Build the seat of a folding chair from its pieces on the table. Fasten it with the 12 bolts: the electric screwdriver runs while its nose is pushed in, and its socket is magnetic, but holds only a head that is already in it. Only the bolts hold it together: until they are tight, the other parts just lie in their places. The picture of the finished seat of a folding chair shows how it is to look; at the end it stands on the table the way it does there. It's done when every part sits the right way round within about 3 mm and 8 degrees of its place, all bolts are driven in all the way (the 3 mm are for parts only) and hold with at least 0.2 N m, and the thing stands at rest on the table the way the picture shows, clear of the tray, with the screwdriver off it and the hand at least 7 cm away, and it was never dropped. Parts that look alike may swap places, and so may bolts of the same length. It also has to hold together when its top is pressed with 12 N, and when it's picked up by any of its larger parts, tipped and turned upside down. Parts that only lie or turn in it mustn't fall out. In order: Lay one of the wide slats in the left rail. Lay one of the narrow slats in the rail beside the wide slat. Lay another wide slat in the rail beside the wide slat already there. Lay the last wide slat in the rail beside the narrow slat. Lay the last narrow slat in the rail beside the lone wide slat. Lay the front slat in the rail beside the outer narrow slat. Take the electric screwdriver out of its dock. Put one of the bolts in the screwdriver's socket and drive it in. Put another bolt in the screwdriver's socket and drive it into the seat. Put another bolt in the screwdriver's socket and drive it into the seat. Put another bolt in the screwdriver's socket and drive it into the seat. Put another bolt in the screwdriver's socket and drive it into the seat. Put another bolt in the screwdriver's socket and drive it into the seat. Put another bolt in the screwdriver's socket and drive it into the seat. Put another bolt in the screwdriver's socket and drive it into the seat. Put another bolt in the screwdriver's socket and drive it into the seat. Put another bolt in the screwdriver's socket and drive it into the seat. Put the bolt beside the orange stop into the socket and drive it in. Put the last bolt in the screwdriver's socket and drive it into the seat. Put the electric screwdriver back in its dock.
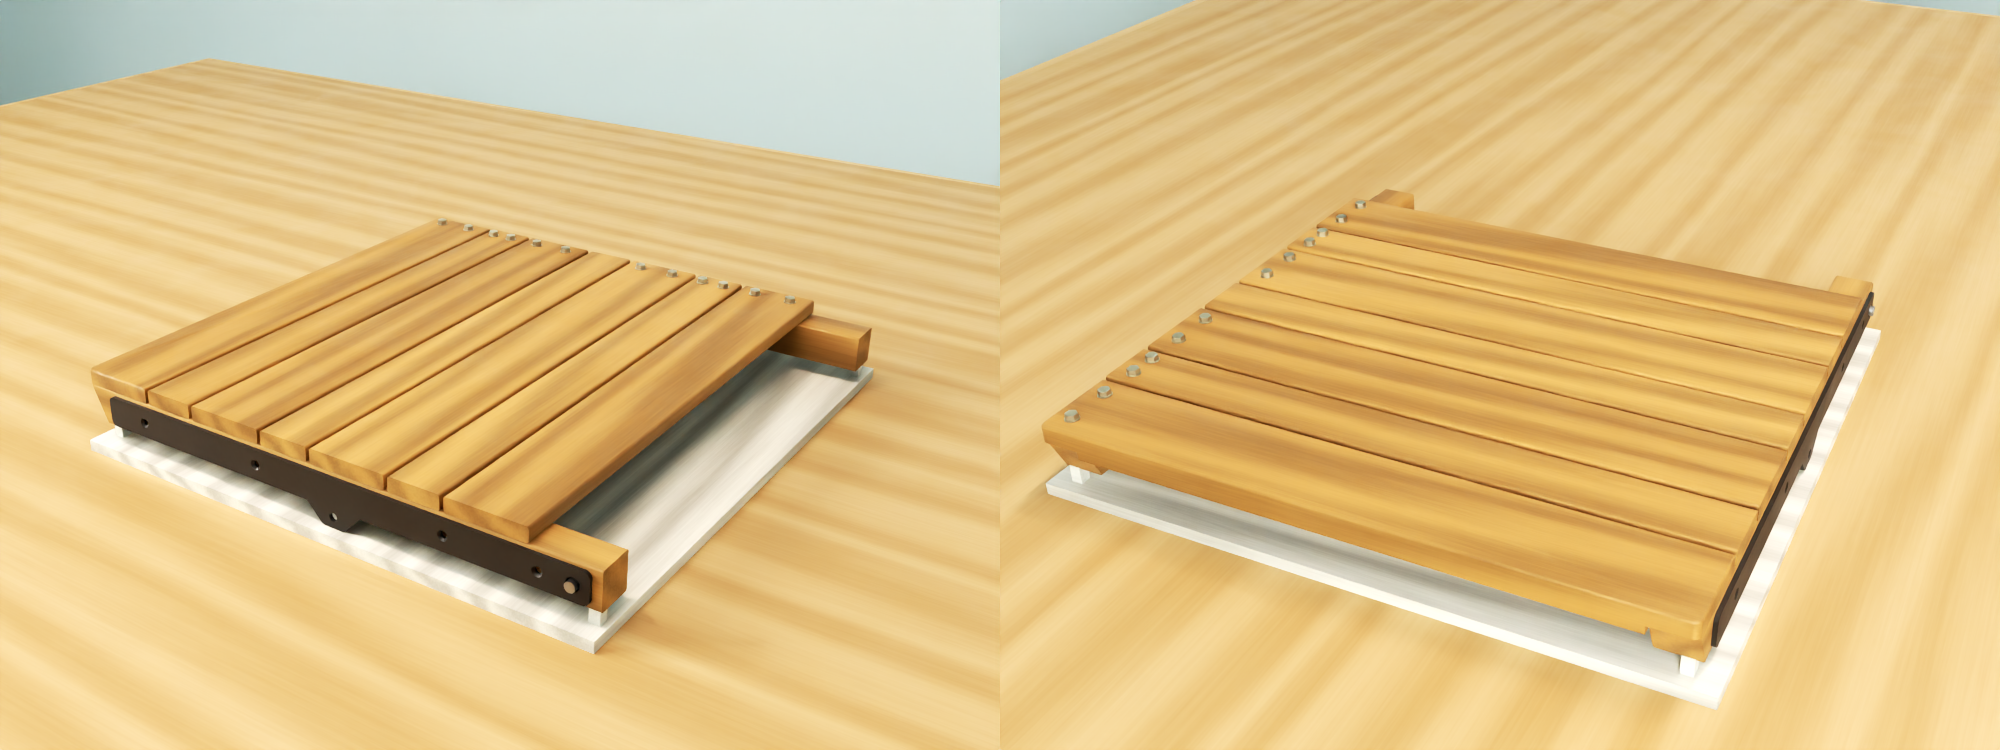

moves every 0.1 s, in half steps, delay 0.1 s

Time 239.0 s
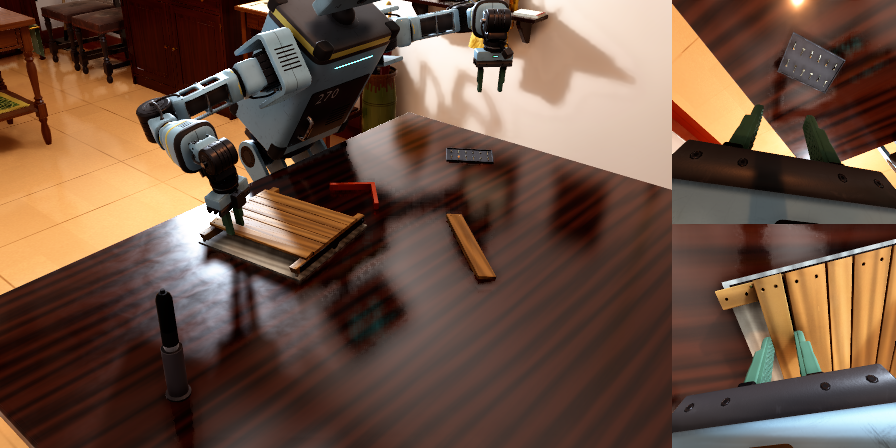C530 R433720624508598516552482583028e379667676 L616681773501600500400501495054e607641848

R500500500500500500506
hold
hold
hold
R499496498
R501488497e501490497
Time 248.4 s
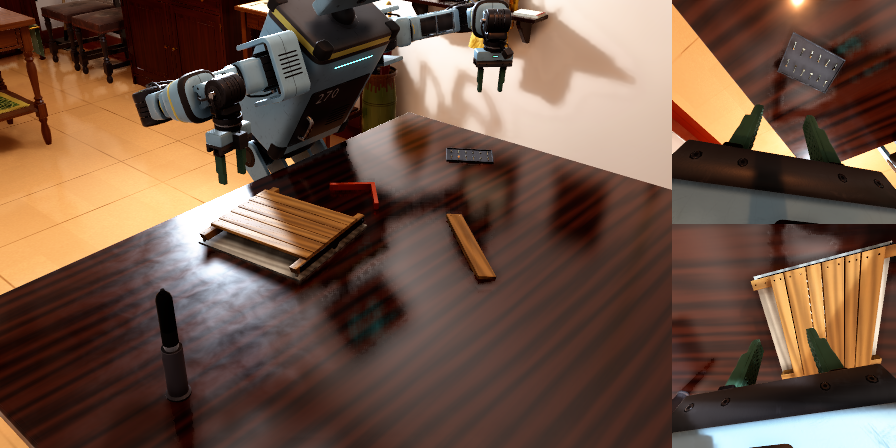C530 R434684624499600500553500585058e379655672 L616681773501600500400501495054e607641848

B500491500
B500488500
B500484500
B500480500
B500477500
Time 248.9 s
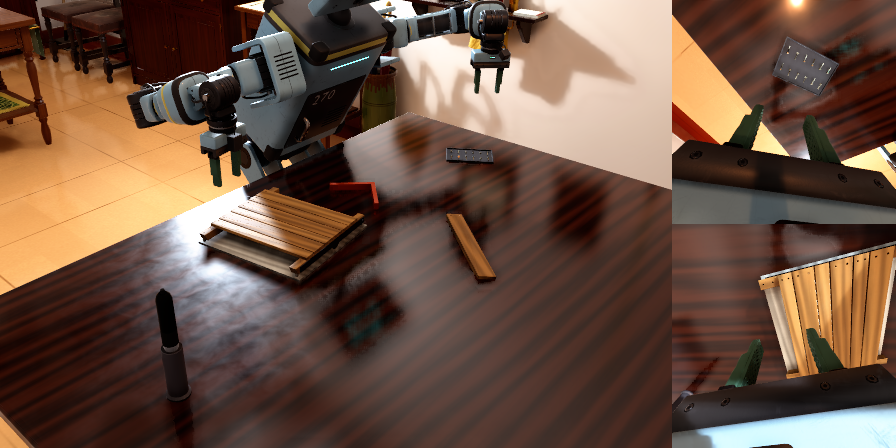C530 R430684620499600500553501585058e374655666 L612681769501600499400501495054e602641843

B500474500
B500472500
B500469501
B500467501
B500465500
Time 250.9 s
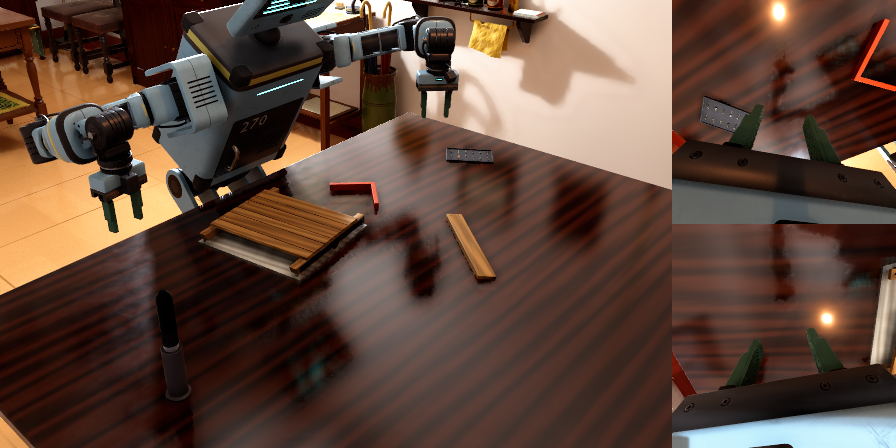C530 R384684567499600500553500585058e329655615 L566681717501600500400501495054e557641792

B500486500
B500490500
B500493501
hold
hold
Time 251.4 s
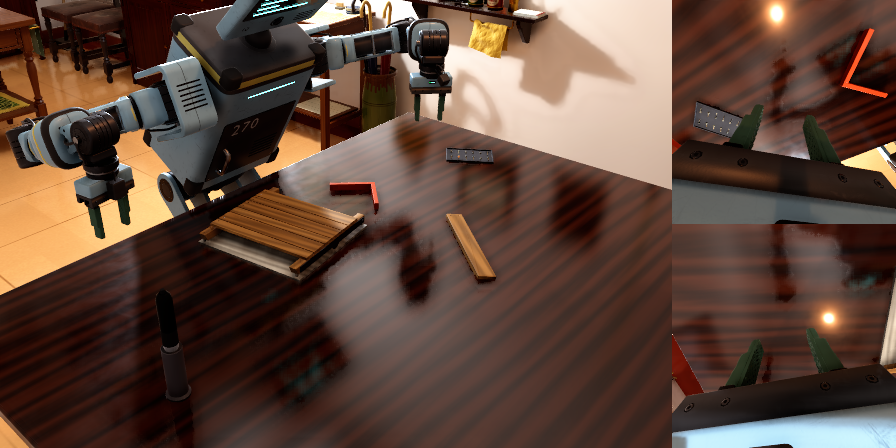C530 R380684562499600500553500585058e325655609 L561681712501600500400501494054e552641787

hold
hold
hold
hold
hold
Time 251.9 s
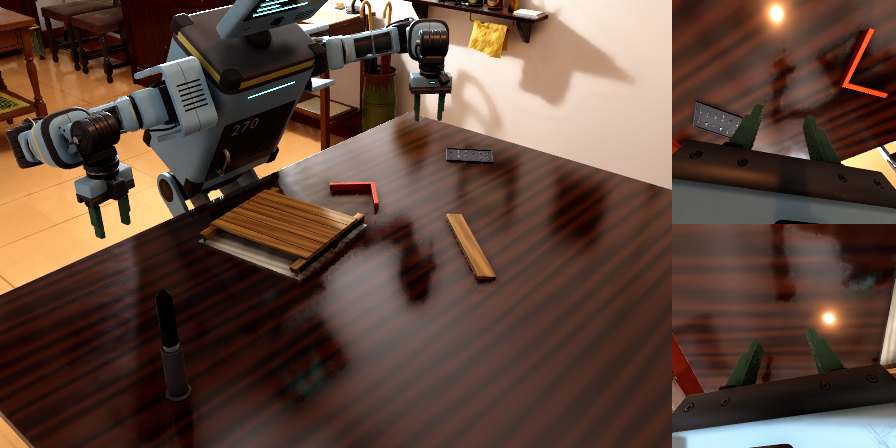C530 R380684562499600500553500585058e325655609 L561681712501600500400501494054e552641787

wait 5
L499502496
L500502488
L500508474500500500505
L503514457501500502500
L508522442499498503500
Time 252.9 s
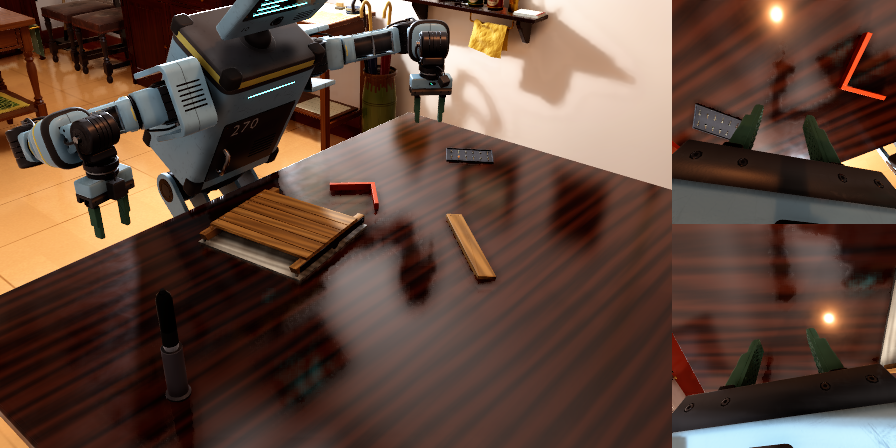C530 R380684562499600500553500585058e325655609 L561681709501600500400501494058e553641784

L511528433499498503500
L517534427499498503500
L520540420499498503500
L523544418499498503503
L525544417499498503500e511510421
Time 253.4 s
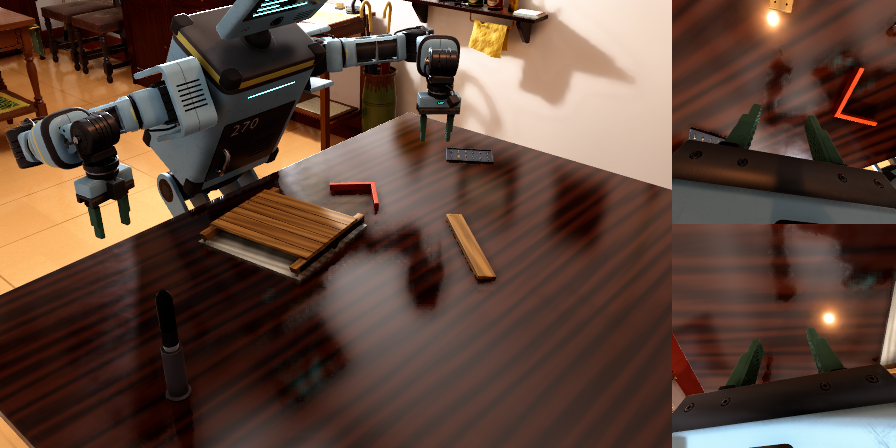C530 R380684562499600500553500585058e325655609 L565690691498600500400498493059e558643767

Re500500500 L528540418499498503503
L528534418498498504500
L528534418
L524544423499498503500
L523542425
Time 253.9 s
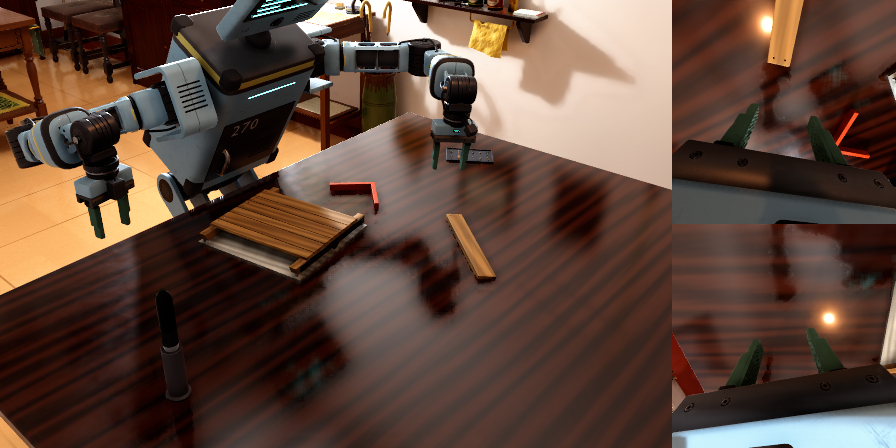C530 R380684562499600500553500585058e325655609 L573702666493600499401493491065e559647739

L522540428498498501500
L521534434498498501504
L518528443498498501500
L513518458498498501497
L508510476
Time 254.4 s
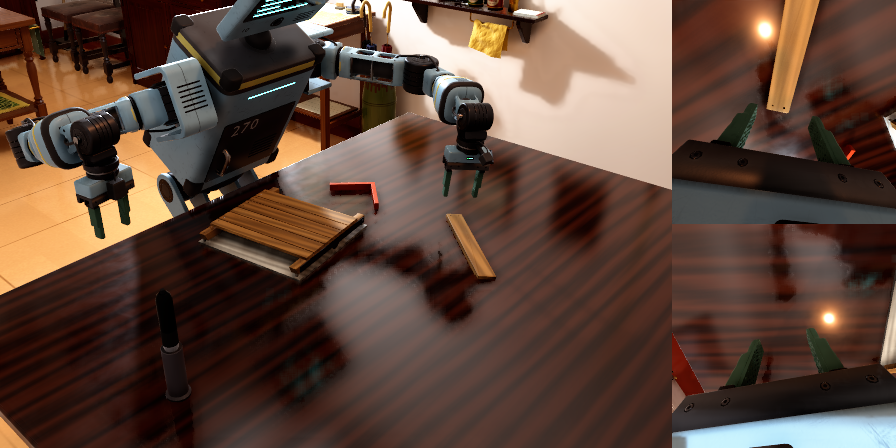C530 R380684562499600500553500585058e325655609 L577710650491600499401491489069e555651722

L504504488
L502502496500500500500
hold
hold
hold
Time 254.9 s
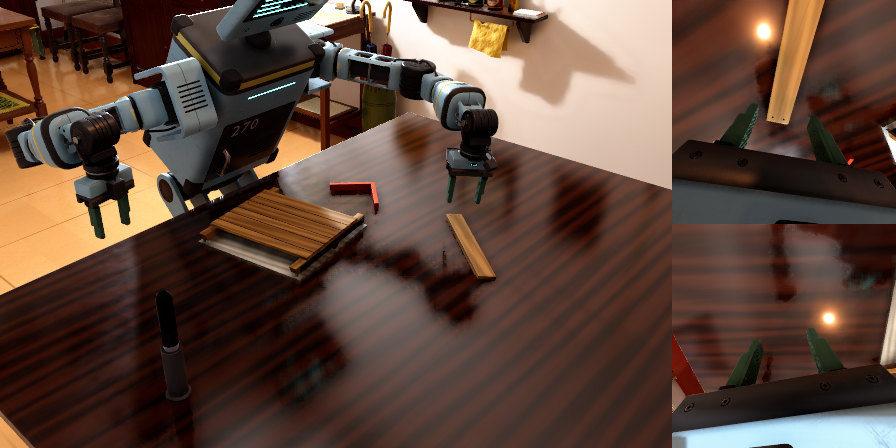C530 R380684562499600500553500585058e325655609 L579712647491600499401491489065e553652717

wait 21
L500502500
L500506500
L498516501
L496528501
L497540499
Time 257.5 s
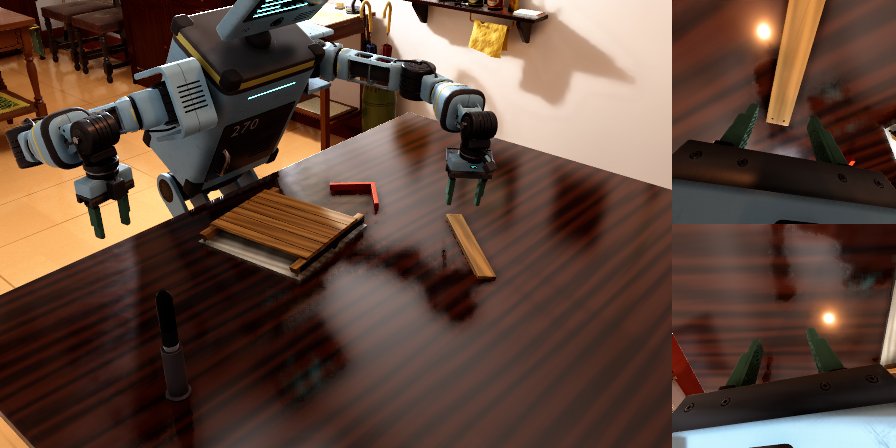C530 R380684562499600500553500585058e325655609 L578715647491600499401491489065e552654717

L496548498
L498548497
L498542497
L498532497
L499522498
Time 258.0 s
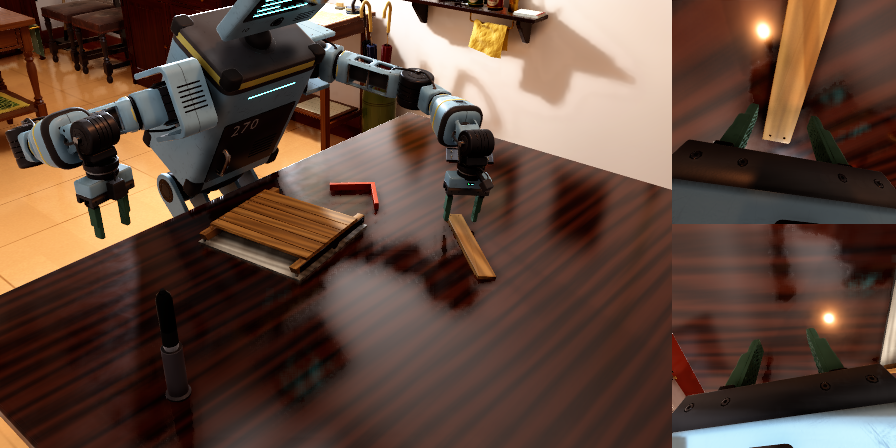C530 R380684562499600500553500585058e325655609 L578726646491600499401490489065e551659716

L498514501
L497508499
hold
hold
L500500500500498500495
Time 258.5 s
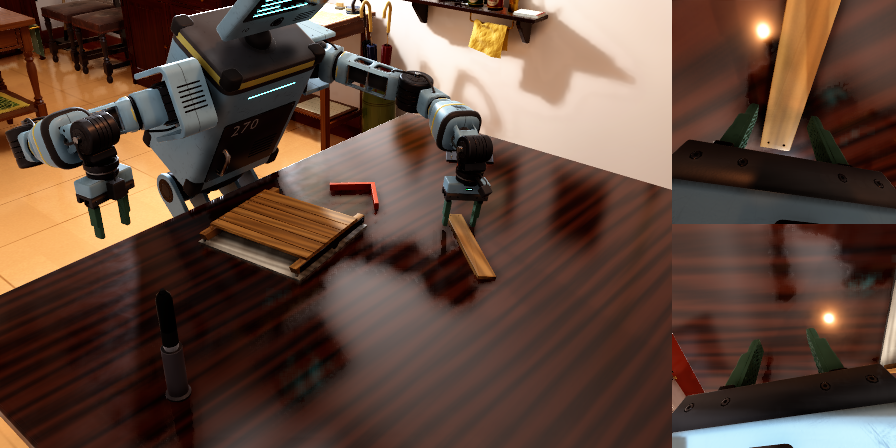C530 R380684562499600500553500585058e325655609 L577729646491600499401491489065e551661715

hold
L500500500500500500495
hold
L500500500500500500495
hold
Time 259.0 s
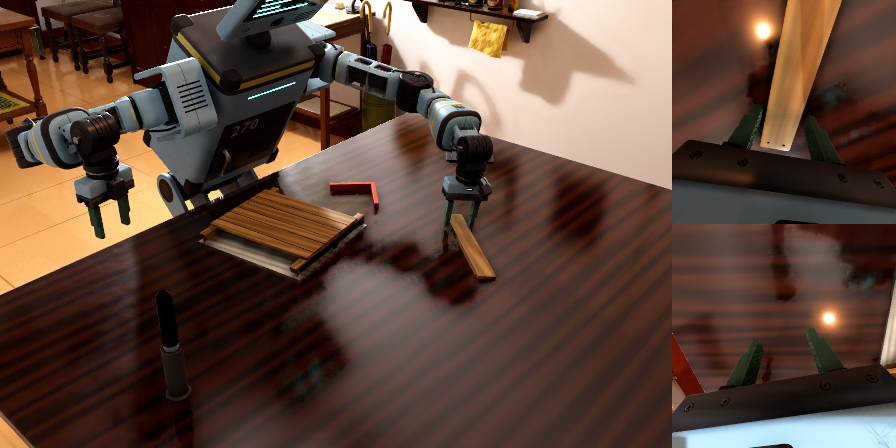C530 R380684562499600500553500585058e325655609 L577729646491600499401491488050e551661715

L500500500500500500495
hold
L500500500500500500495
hold
hold
L500500500500500500495
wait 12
L500494500
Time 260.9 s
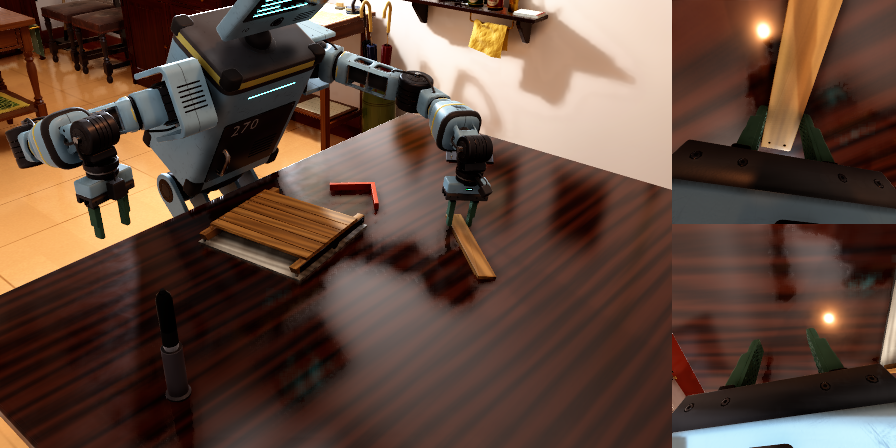C530 R380684562499600500553500585058e325655609 L577729646491600499401491488043e551661715

L500486500
L502470499
L502456499
L494444499
L486438500500496500500
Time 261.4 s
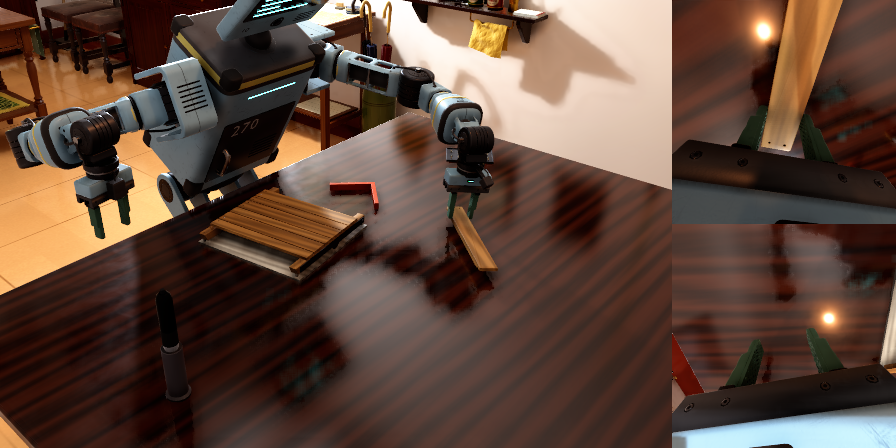C530 R380684562499600500553500585058e325655609 L577722646491600499401491488043e551658716

L468444502502490499500
L449458507505484497500
L427472509507476496500
L410482508506470494500
L399488511506470494500
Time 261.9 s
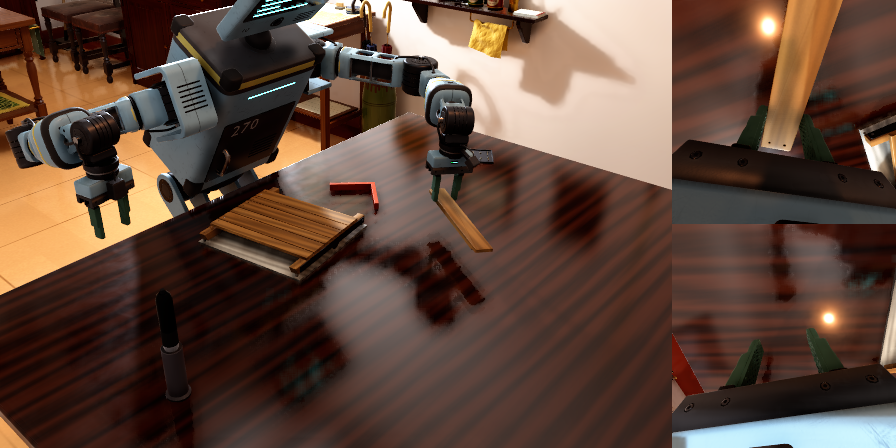C530 R380684562499600500553500585058e325655609 L561709647495600501405496470043e555651723

L398488512504468495500
L404488510504468495500
L410488508507470496500e494484487
L406488506506470494500
L402488507503468493500
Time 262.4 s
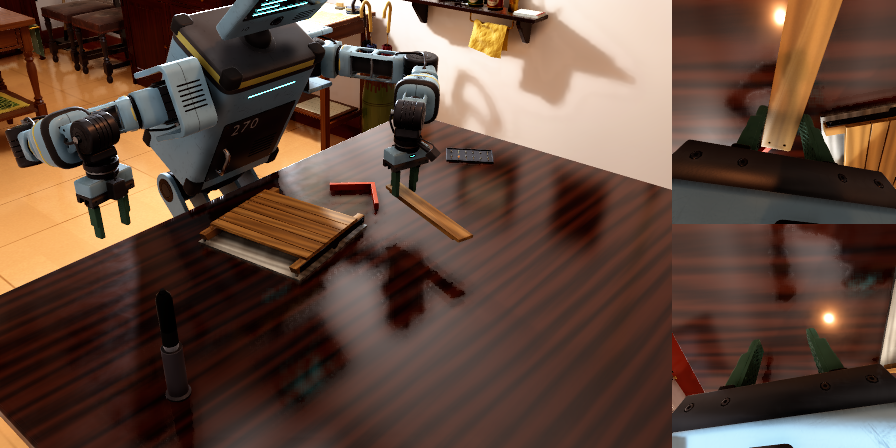C530 R380683562500600500553500585058e325655609 L538706650500600505416502446043e555649723

L403490508504470495500
L407486503504470495500
L407486503503470493500
L408486502503470491500
L421488504503474493500
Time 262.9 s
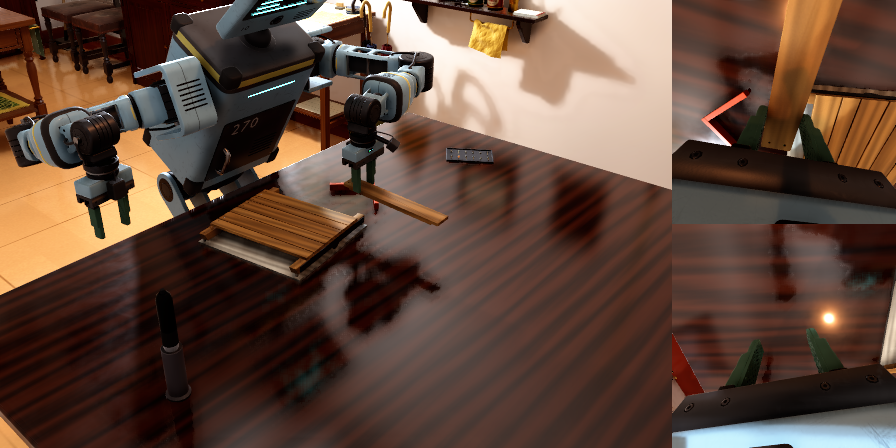C530 R380684562499600500553500585058e324654610 L512703651505600508435509425043e551646713

L438490504502480496500e479486464
L460494505501488497500
L478498503501494497500
L490498499500496500500
L497500499500498500500
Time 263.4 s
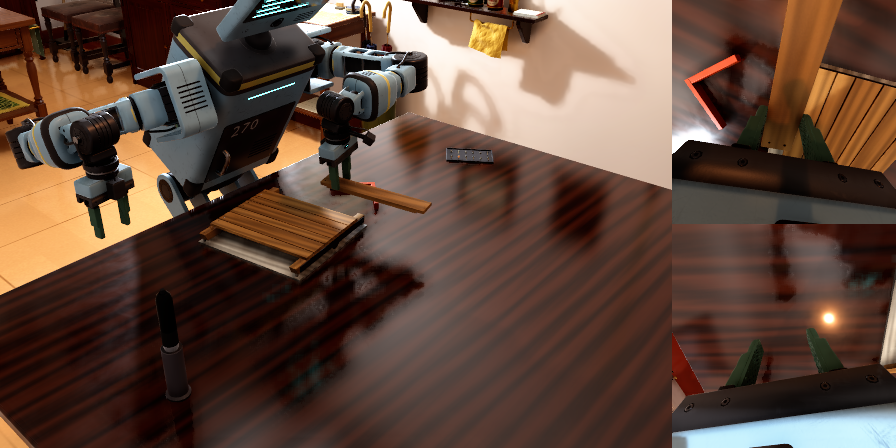C530 R380684562499600500553500585058e325655609 L499701652507599510446513417043e546643705

hold
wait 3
B499497500
B497493500
B495489500
B493485500
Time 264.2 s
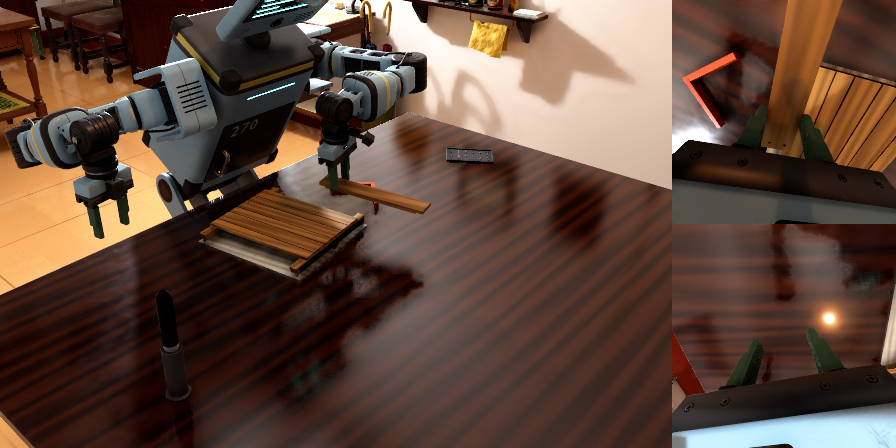C530 R378684561499600500553501585058e322655608 L497702651507599510447512416043e543643703

B491481500
B489478500
B488475500
B487472500
B486470500
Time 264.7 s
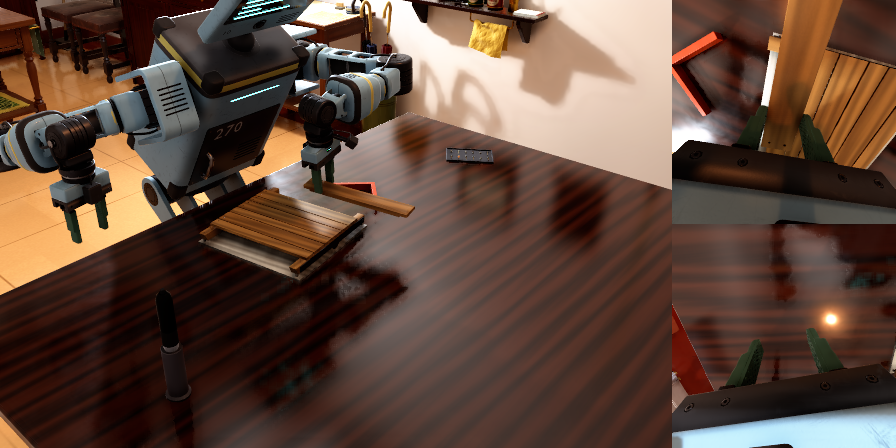C530 R366684556499600500553501585058e309655603 L485701646507599510447513416043e530643698

B485468500
B484465500
B483463500
B482463500
B482462499
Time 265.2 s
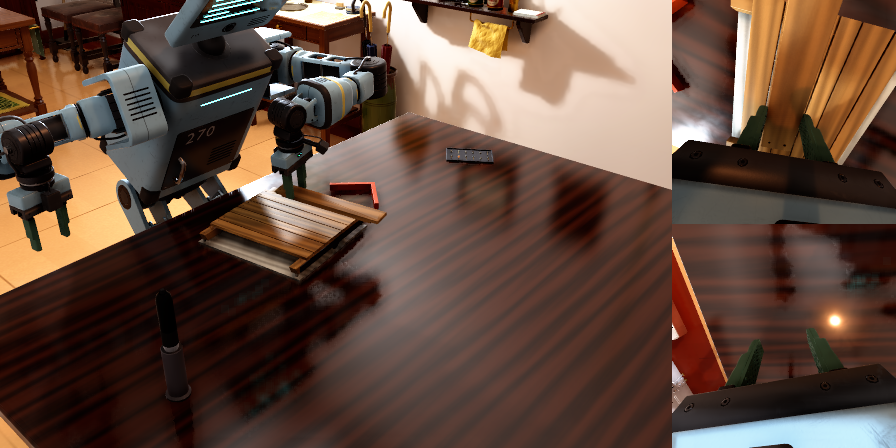C530 R347684547499600500553500585058e290655594 L466702637507599510447513416043e511643689

B482462499
B482462500
B482462500
B483463500
B483465500
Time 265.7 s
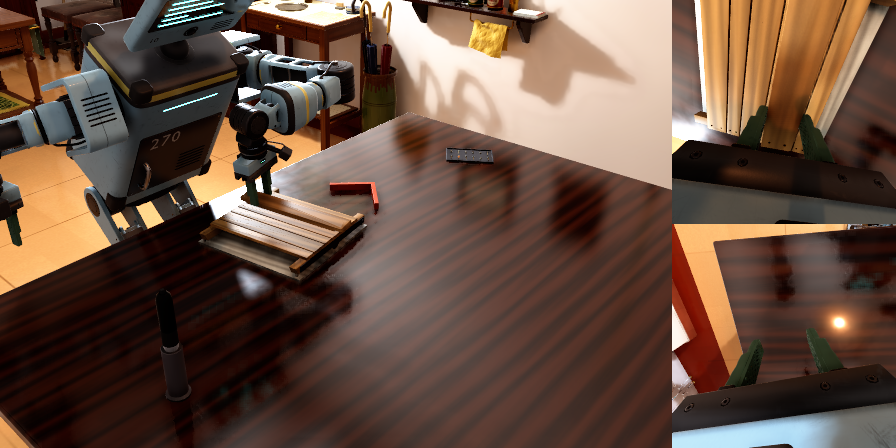C530 R328684539499600500553500585058e273655587 L447702629507599510447513416043e494643682

B484467500
B485469500
B487471500
B488474500
B489477500
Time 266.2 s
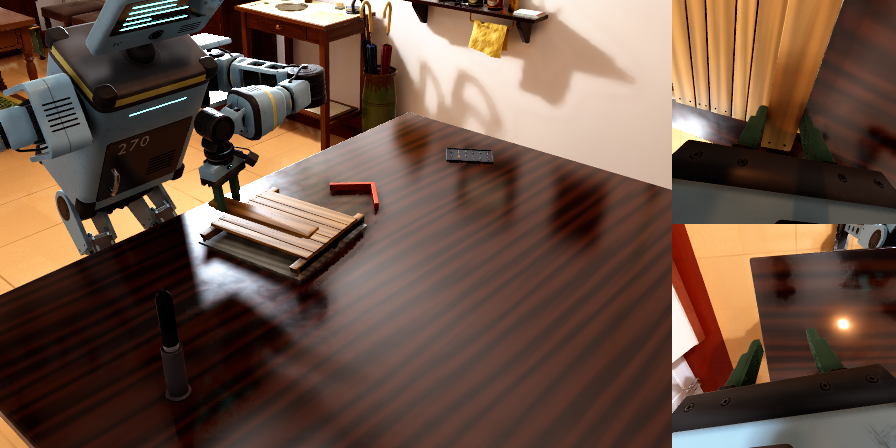C530 R308684531500600500553500585058e252655578 L428701621507599510447513416043e473643673

B491481500
B493485500
B495488500
B496492500
B498496500
